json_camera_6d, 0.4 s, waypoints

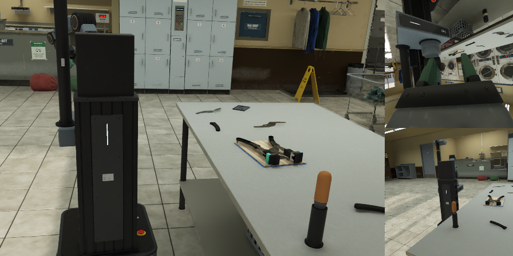R -636 -345 2058, 59 80 -11, 49 -24 84, 49. Base. Camera 567, 5 -96 -29
{"arm": {"position": [-0.636, -0.345, 2.058], "rotation": [-0.648, 0.544, 0.532, 0.487, -0.241, 0.840], "gripper": 0.049}, "base": [0.000, 0.000, 0.000]}

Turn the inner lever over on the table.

{"arm": {"position": [-0.631, -0.346, 2.060], "rotation": [-0.649, 0.545, 0.531, 0.486, -0.241, 0.840], "gripper": 0.049}, "base": [0.011, 0.000, -0.017]}
